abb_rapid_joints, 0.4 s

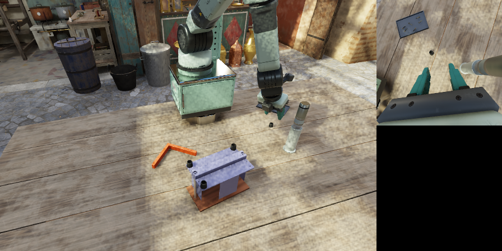R joints -9 41 18 129 54 22 33, 273 218 132, -24 43 -87, 88 48 0, 46. Camera 873 -291 618, -77 20 -60, 27 96 -3
MoveAbsJ [-9.1,41.4,18.2,129.5,53.6,22.4,32.6], vmax, fine, tool0;
g_MoveTo 46.5;

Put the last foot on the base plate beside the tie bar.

MoveAbsJ [-10.7,52.8,28.4,130.1,58.9,8.6,24.7], vmax, fine, tool0;
g_MoveTo 49.5;
